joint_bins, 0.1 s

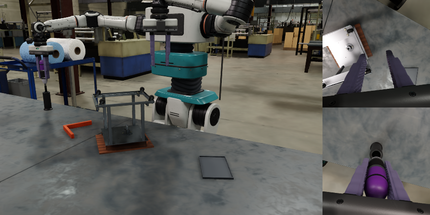R joints 108 68 -122 58 -76 81 -32, 465 -606 190, 1 1 -100, 33 -94 -1, 32. L joints 100 41 -78 119 -74 102 -53, 355 142 318, 0 0 -100, -72 70 0, 44. Torso joints 396. Base. Camera 1189 857 459, -73 -62 -29, -65 76 0

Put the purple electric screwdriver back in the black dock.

122 127 128 127 130 122 127 45 128 128 128 128 128 128 128 87 128 128 128 128
